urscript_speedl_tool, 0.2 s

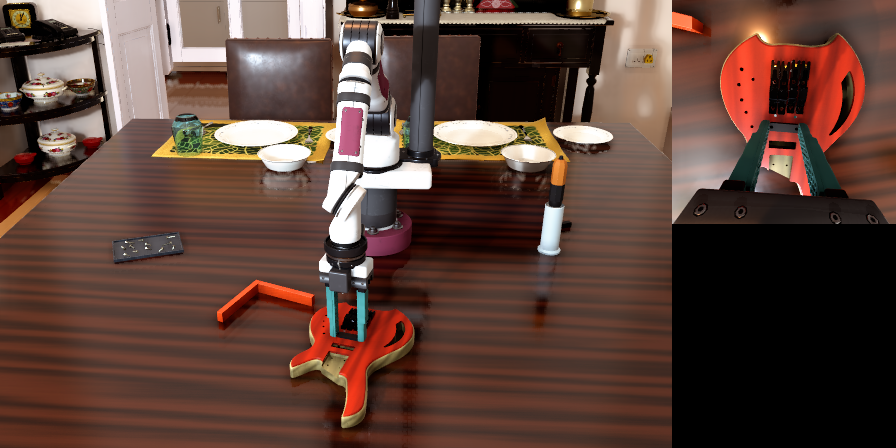R 15 671 1004, 2 100 0, 94 -2 -34, 38. Camera 1467, 0 42 91, 100 1 0

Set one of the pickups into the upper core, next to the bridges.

speedl(in_tool([0.000, 0.000, 0.000, 0.00, 0.00, 0.00]), a=5)
rq_move(162)
